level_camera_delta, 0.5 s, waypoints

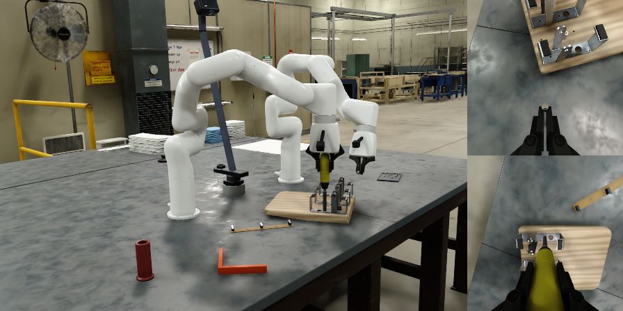R 307 334 1483, 0 100 0, -94 0 35, 33. L 510 416 1748, -22 92 -31, -81 0 58, 3. Camera 538, -1 19 98, 100 4 0

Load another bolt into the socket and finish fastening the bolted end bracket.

R499487499499500500467 L500500500500500500497
